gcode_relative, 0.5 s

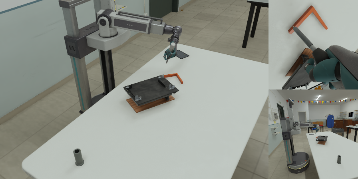R 556 15 192, -39 -89 -25, 68 -9 -73, 0, tips 37 65 101, 19 31 74, 5 29 74, -8 26 68, -21 27 68. Base. Camera 1379 -1503 1103, -49 66 -57, 82 56 -4

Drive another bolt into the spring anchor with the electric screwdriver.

G91 G1 X13.1 Y-106.7 Z34.4 A-6.3 B-10.8 C-3.0 S0.0
